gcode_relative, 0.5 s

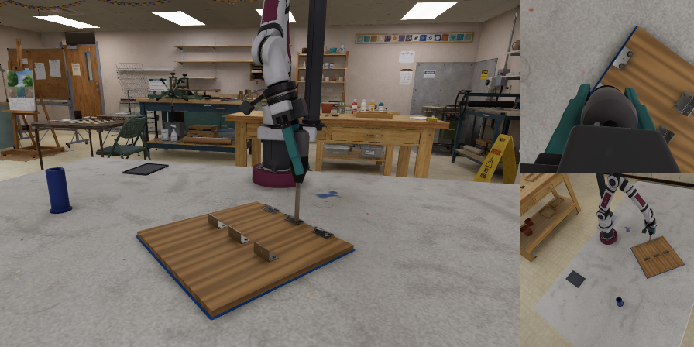R 364 105 141, 6 32 -94, 98 -17 0, 38. Camera 1015 151 295, -95 -20 -26, -21 98 2

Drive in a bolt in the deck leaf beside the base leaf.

G91 G1 X-0.1 Y0.1 Z10.9 A0.0 B0.0 C0.0 S27.8
